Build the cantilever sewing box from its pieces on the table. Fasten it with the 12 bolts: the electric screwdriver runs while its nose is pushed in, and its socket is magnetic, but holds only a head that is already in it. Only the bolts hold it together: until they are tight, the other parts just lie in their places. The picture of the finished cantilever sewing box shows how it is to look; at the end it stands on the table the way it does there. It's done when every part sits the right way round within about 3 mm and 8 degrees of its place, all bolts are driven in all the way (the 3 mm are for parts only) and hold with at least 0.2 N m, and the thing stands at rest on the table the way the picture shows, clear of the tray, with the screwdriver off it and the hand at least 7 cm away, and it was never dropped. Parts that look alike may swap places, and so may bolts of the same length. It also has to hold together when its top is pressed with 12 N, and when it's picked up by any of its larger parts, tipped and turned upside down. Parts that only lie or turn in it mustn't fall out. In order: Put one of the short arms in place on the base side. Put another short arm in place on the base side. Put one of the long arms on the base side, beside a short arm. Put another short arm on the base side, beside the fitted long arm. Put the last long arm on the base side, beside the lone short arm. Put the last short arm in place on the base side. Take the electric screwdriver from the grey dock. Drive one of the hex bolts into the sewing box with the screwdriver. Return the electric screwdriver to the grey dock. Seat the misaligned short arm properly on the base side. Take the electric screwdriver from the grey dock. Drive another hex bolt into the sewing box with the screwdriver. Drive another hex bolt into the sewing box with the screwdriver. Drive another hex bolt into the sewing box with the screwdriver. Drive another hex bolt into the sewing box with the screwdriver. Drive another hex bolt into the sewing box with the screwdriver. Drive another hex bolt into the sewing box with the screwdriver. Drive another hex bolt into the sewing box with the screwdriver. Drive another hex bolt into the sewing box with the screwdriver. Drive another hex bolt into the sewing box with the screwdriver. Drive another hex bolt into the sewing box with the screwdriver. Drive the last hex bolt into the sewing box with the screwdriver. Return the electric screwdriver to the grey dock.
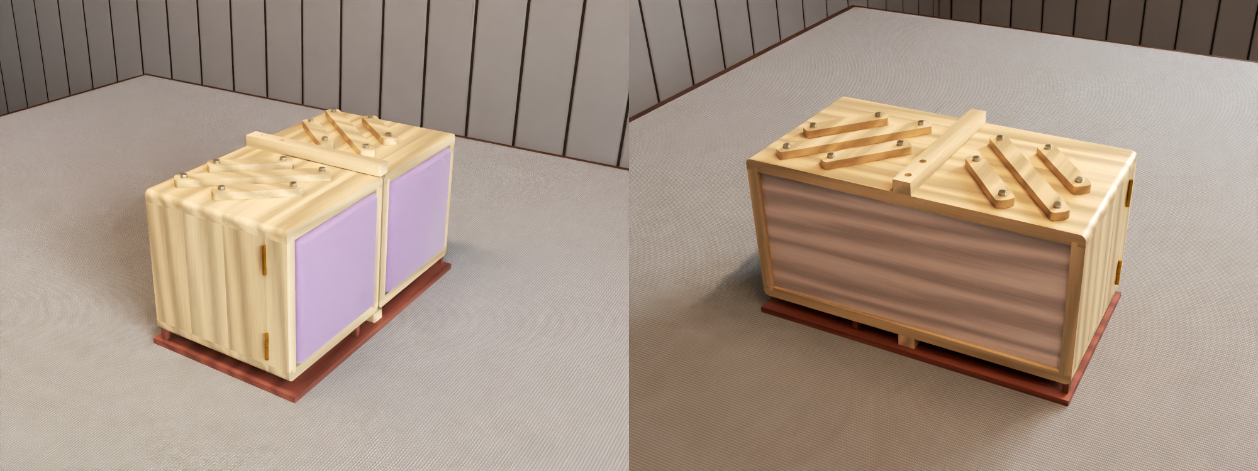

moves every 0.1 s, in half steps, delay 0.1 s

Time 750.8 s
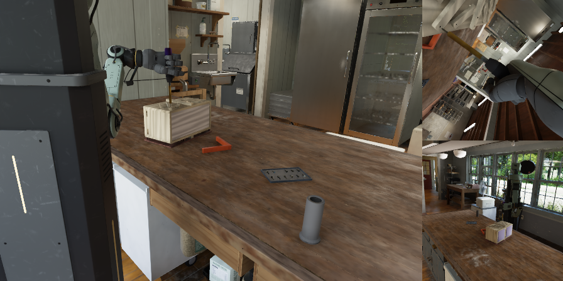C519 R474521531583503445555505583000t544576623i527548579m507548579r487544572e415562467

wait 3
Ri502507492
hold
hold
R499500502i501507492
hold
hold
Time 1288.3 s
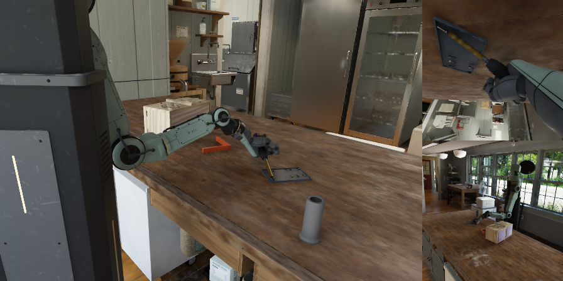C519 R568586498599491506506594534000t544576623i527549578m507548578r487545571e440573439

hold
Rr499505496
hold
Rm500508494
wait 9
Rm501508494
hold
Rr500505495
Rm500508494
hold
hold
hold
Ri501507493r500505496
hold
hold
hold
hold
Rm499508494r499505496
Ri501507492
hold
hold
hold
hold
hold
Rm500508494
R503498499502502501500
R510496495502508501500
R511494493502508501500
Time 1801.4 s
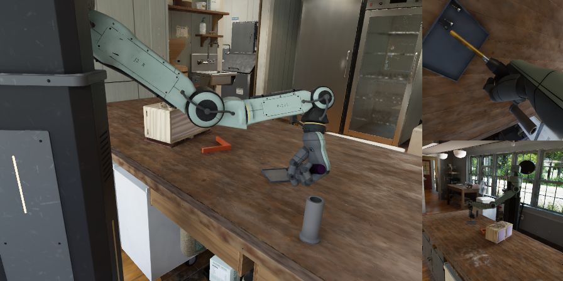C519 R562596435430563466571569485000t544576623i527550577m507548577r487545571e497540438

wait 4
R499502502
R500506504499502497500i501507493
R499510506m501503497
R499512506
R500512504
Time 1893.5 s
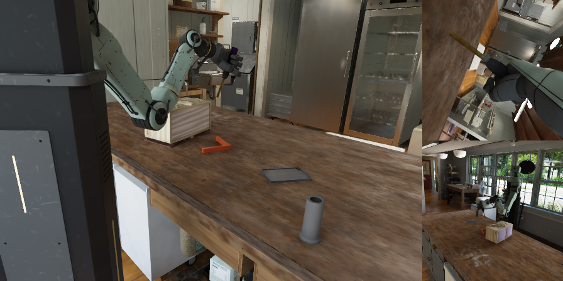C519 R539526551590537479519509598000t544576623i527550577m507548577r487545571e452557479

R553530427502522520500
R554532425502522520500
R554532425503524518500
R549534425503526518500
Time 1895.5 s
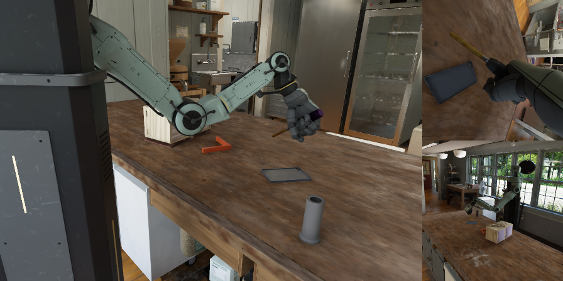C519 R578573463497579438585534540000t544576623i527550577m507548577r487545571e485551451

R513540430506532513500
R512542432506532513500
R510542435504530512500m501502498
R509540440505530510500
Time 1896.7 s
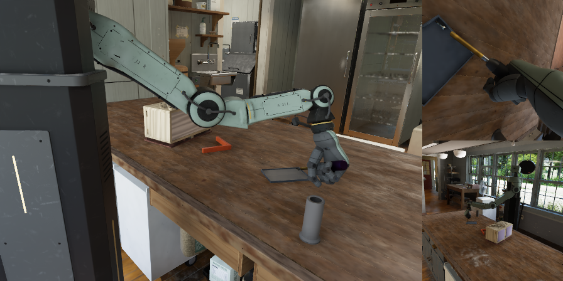C519 R581598435455577455586551501000t544576623i527550577m507548577r486545571e498541439

R500498500502498497500r500501499
hold
Rm500503499
hold
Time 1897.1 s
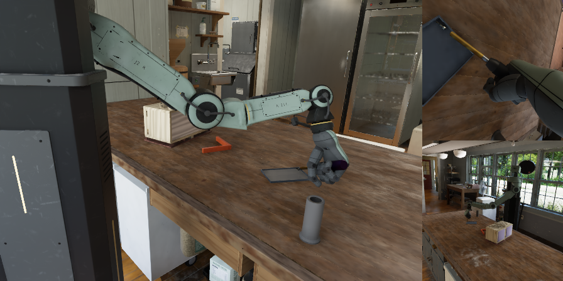C519 R581598435457578455587550502000t544576623i527550577m507548577r487545571e497542439

hold
hold
hold
hold
hold
hold
Rm501502498
Rr501501499
hold
Rm500502498
hold
hold
Rr499501500
hold
Rm499502498
Rr500501499
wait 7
Rm501502498
Rr500500498
hold
hold
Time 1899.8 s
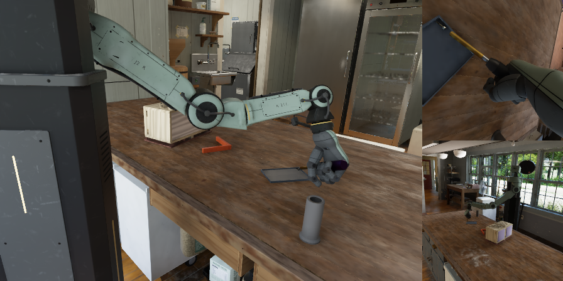C519 R581598435457578455587550502000t544576623i527550577m507548577r487545571e497542439

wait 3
Rm499502499
Rr499501499
hold
Rr500501500
hold
R501500503
R501502506501500498500
R502506508502500497500
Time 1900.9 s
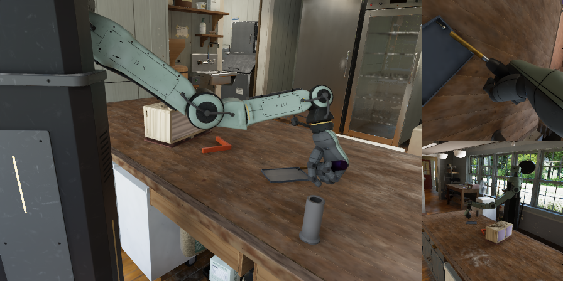C519 R581598435457578455587550502000t544576623i527550577m507548577r487545571e497542439

R501510510502498497500
R499510509m501502498r500501499
R500508507
R501504503
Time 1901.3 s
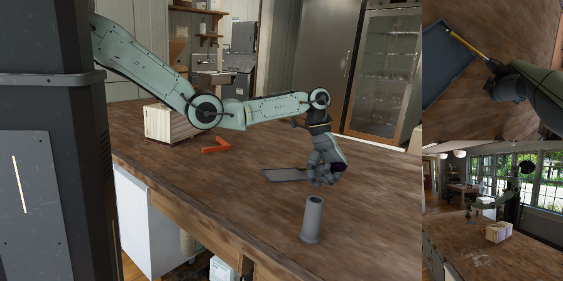C519 R581600437458579455587549503000t544576623i527550577m507548577r487545571e497542439

hold
hold
hold
hold
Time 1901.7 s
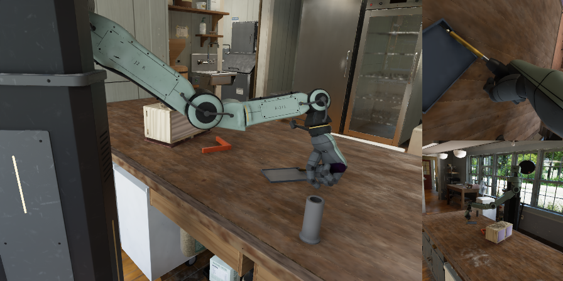C519 R581601438458579455587548503000t544576623i527550577m507548577r487545571e497542440

Rm499502498
hold
hold
hold
hold
hold
Rr500500498
hold
hold
hold
Rm501502499r500501499
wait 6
Rm499502498
hold
hold
hold
Rr500501500
hold
hold
hold
Rm500502499
hold
hold
Rr500501499
hold
hold
Rm501502498
R502498501501498498500r500500498
R508496503501494498500
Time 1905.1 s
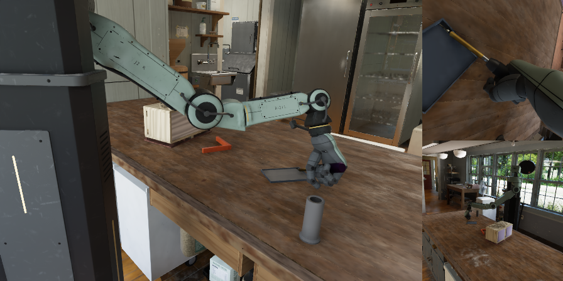C519 R581601438458579455587548503000t544576623i527550577m507548577r487545571e497542440

R511494502500492500500
R506494501
R501496503
R498498503501500498500m499502498
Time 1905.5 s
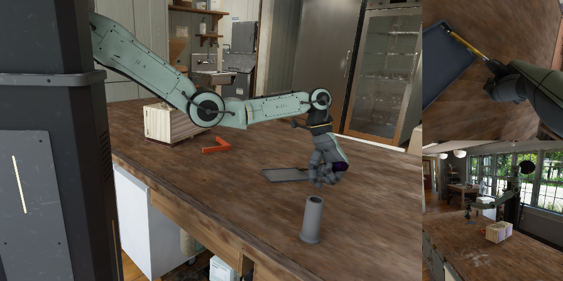C519 R583600438460579453587549507000t544576623i527550577m508548577r487545570e498541440

R499498506r499501499
R499498506
R499500506
hold
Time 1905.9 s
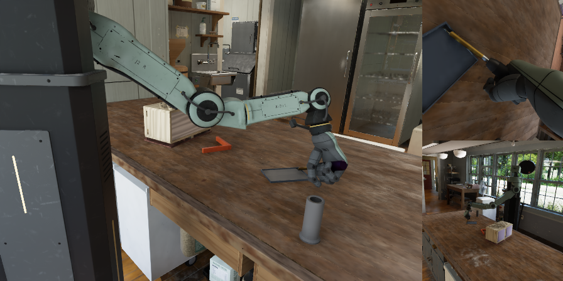C519 R583600439460579453587548507000t544576623i527550577m507548577r486545570e497541440

R499502502
R498502503
R499500502r501501500
R502498497
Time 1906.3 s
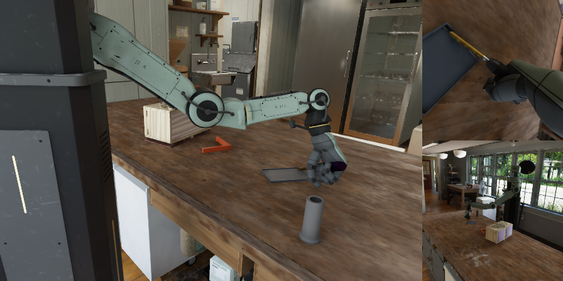C519 R583601439460579453587548507000t544576623i527550577m507548577r486545571e497541441

R501494494501500503500
R499492494500504507500
R497492498499506509500
R494494501498504511500m501502499
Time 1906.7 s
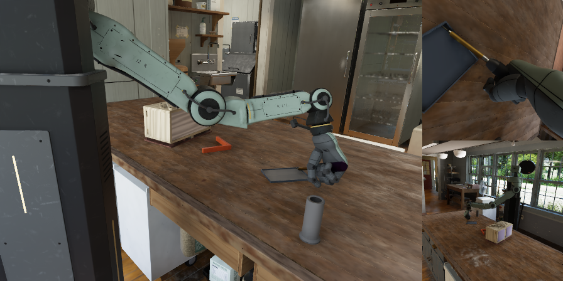C519 R583600439457578454586551506000t544576623i527550577m507548577r487545571e499539440

R493496503499504509500r500501499
R495496504
R497498505
R498502503
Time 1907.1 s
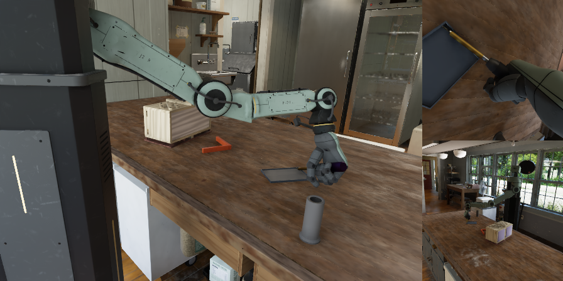C519 R581599439451574454583556502000t544576623i527550577m508548577r487545571e502534441

R499502502
R499502502m499502498
R501500503r499500498
R501496503
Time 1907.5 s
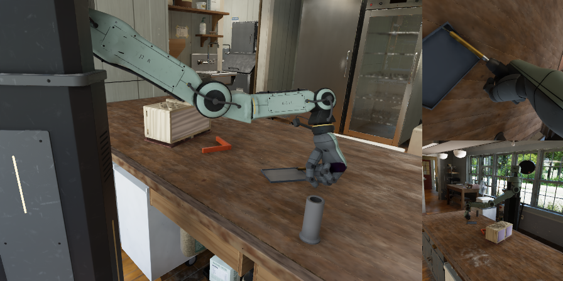C519 R581600439451574454583556502000t544576623i527550577m507548577r487545571e502535441

R500494500
R501494498
R502492497
R503490495
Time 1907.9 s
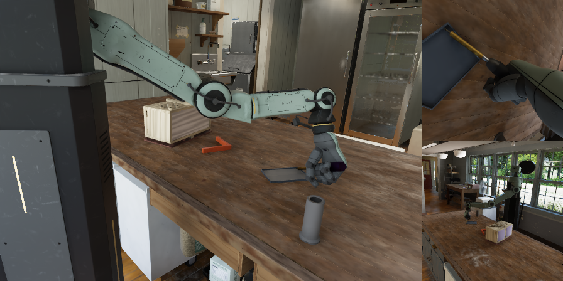C519 R581600440451574454583556503000t544576623i527550577m507548577r486545570e502535441

R503492492
R503490492r501501499
R503490492
R503490492
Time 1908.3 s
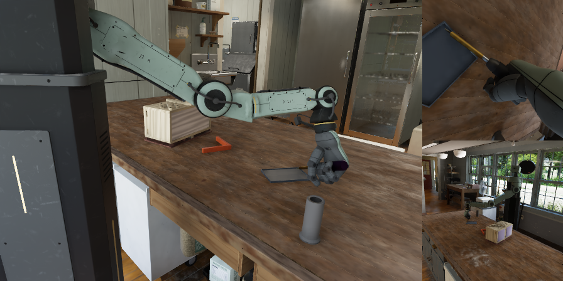C519 R581598438451574454583556502000t544576623i527550577m507548577r486545570e502534441

R501492494m501502498
hold
Rr500501500
hold
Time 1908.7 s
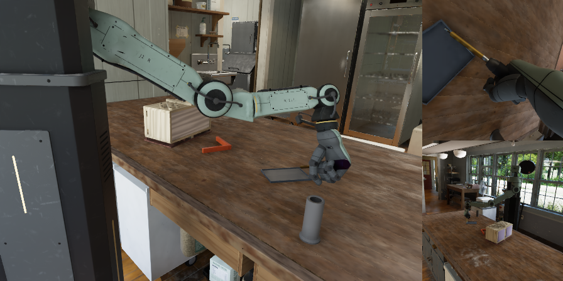C519 R582597437451574454583556502000t544576623i527550577m508548577r487545571e502534440

Ri500506493
hold
Rm499502499r499501499
hold
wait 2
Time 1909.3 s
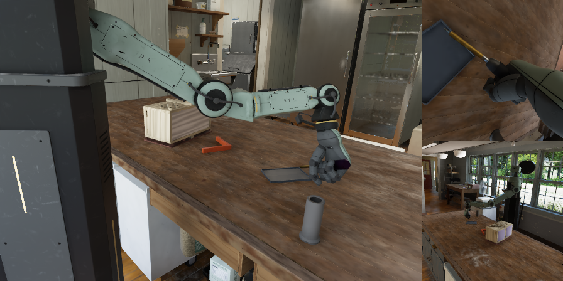C519 R582597437451574454583556502000t544576623i527550577m507548577r486545571e503534440

Ri501506494
hold
hold
Rr501500499
hold
hold
Rm501502498
hold
Ri501507494
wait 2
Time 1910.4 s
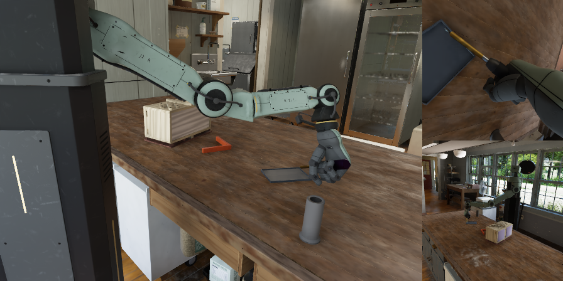C519 R582597437451574454583556502000t544576623i527550577m507548577r487545571e503534440

Rr499501499
Rm499502498
hold
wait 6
Rr501501499
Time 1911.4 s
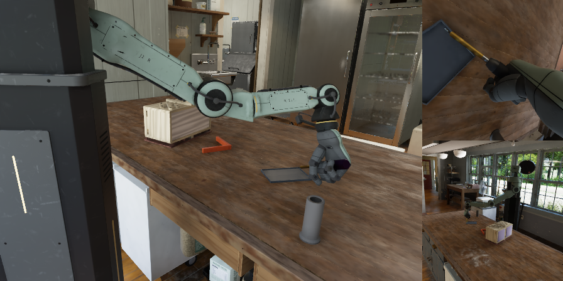C519 R582597437451574454583556502000t544576623i527550577m507548577r486545571e503534440

hold
hold
Rm501502499
hold
hold
Rr499501499
hold
hold
Rm499502498
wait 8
Rr501501499
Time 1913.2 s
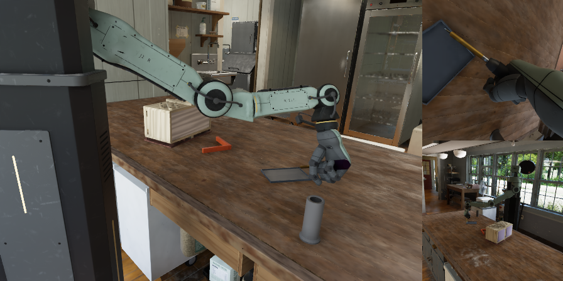C519 R582597437451574454583556502000t544576623i527550577m507548577r486545571e503534440

R499492506501496498500
R498480518500492496500
R494462536498484492500m501502498
R492444551497478489500
